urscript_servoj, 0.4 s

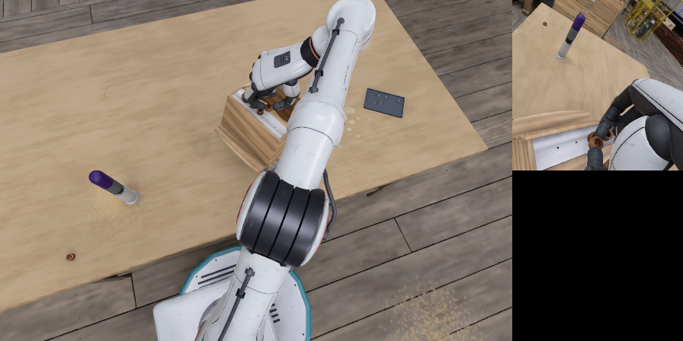R joints 40 35 67 -106 -115 105, 582 -275 216, 1 3 -100, 34 94 4, 6, tips 25 47 154, 26 84 156, 9 64 89, -14 61 80, -31 59 72. Torso joints 415. Base. Camera 196 -93 838, 32 -13 -94, -32 -95 3
servoj([0.7020, 0.6040, 1.1609, -1.8443, -2.0042, 1.8309])
rq_move(243)
set_thumb([0.025, 0.047, 0.154])
set_index([0.026, 0.084, 0.156])
set_middle([0.009, 0.064, 0.089])
set_ring([-0.014, 0.061, 0.080])
set_little([-0.031, 0.059, 0.072])
set_torso([0.415])
set_base([0.000, 0.000, 0.0000])

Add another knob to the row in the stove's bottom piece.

servoj([0.7117, 0.5576, 1.2814, -1.8886, -1.9267, 1.7393])
rq_move(255)
set_thumb([0.025, 0.051, 0.153])
set_index([0.026, 0.080, 0.155])
set_ring([-0.014, 0.061, 0.079])
set_little([-0.030, 0.059, 0.072])
